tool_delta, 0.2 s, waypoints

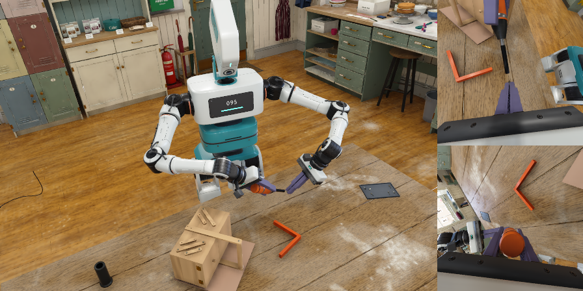R 126 895 1026, 66 70 30, -76 60 26, 37. L 229 976 1111, -58 81 7, -39 -35 85, 2. Base. Camera 1854, -4 55 84, 100 8 0

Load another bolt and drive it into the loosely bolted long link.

R499500499499501500464 L512500496500500500498 B500500500
